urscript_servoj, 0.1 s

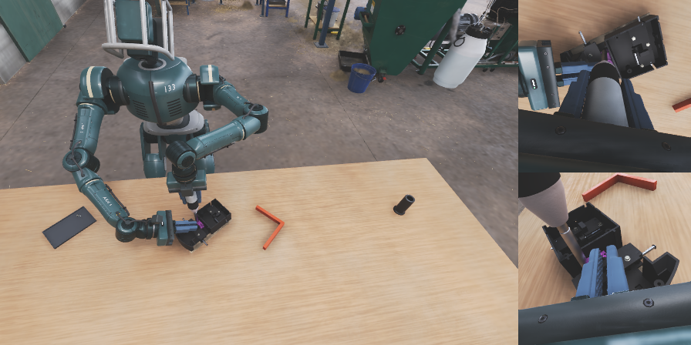R joints 71 7 -85 44 -33 59 -91, 554 114 62, -15 92 -36, 99 16 0, 7. L joints 99 28 -89 82 -83 96 -126, 518 125 175, 0 0 -100, 1 100 0, 37. Torso joints 287. Base. Camera 1007 230 863, -64 15 -75, 16 99 6
servoj([1.2387, 0.1157, -1.4868, 0.7762, -0.5818, 1.0232, -1.5897]) # right
rq_move(238) # right
servoj([1.7281, 0.4875, -1.5498, 1.4350, -1.4495, 1.6820, -2.1933]) # left
rq_move(170) # left
set_torso([0.287])
set_base([0.000, 0.000, 0.0000])

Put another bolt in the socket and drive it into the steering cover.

servoj([1.2388, 0.1140, -1.4882, 0.7718, -0.5832, 1.0249, -1.5898]) # right
rq_move(235) # right
servoj([1.7214, 0.4882, -1.5515, 1.4331, -1.4490, 1.6772, -2.1969]) # left
rq_move(255) # left
